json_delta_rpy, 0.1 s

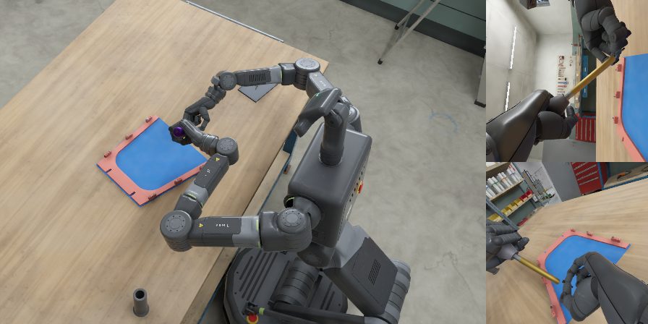R 523 -79 105, -42 77 -49, 91 35 -23, 0, tips 19 41 104, 20 54 106, 7 45 62, -10 43 56, -22 42 51. L 561 49 194, 76 44 -48, -64 65 -41, 0, tips 35 -61 104, 20 -35 71, 6 -34 71, -9 -30 67, -21 -29 65. Base. Camera 2 1030 1631, 17 -57 -80, -89 -43 12

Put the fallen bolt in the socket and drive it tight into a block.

{"left": {"position": {"x": 0.8, "y": 0.2, "z": 0.0}, "rotation": {"roll": 0.0, "pitch": 0.2, "yaw": 0.3}}}
